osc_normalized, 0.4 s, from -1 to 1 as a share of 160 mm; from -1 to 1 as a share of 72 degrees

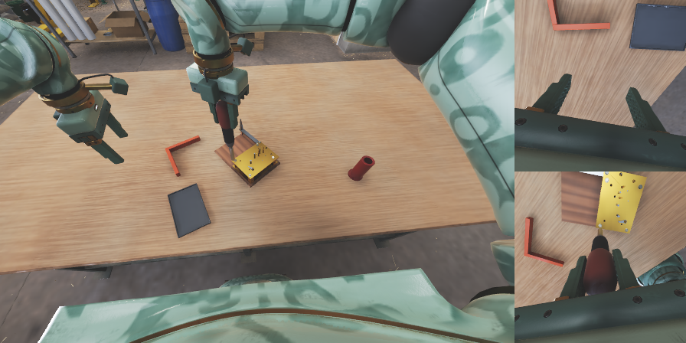R 513 42 224, 0 1 -100, -50 -87 -1, 35. L 492 317 182, 0 0 -100, -98 -20 0, 80. Base. Camera 173 -6 512, 54 -5 -84, -9 -100 0

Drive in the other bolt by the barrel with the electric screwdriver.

[0.025, -0.017, -0.030, 0.000, 0.000, 0.000, 0.54, 0.000, 0.000, 0.000, 0.000, 0.000, 0.000, -0.45, 0.000, 0.000, 0.000]
